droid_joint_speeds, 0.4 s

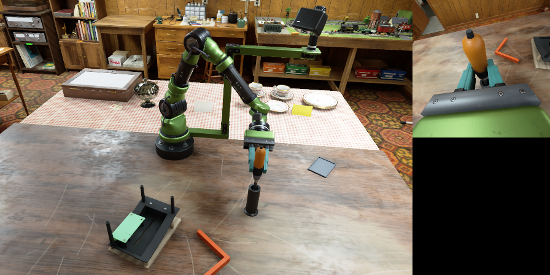R joints -53 20 18 118 -109 72 -70, 327 331 953, 89 -1 -45, -1 -100 0, 30. Camera 1036 231 1515, -83 -7 -55, -10 99 2

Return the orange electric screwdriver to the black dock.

[-0.04, 0.21, -0.04, 0.06, -0.20, 0.03, 0.30, 1.00]
